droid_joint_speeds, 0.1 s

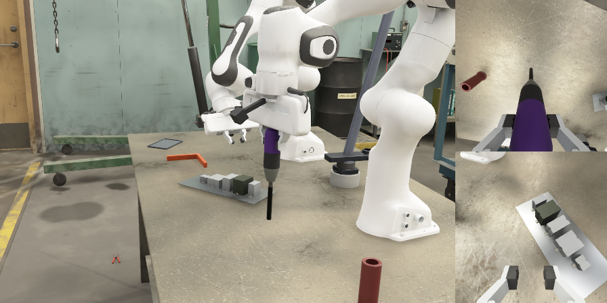R joints 7 -3 20 158 79 45 37, 360 -120 904, -15 69 -71, 98 19 -2, 30. L joints 1 -24 -22 146 -10 56 4, 444 512 1066, 1 0 -100, 31 -95 0, 37. Camera 793 1525 1346, -23 -93 -27, -97 23 1

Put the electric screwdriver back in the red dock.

[0.00, 0.00, 0.00, 0.00, 0.00, 0.00, 0.00, 0.63, -0.33, -0.08, -0.18, -0.03, -0.14, 0.08, 0.07, 1.00]
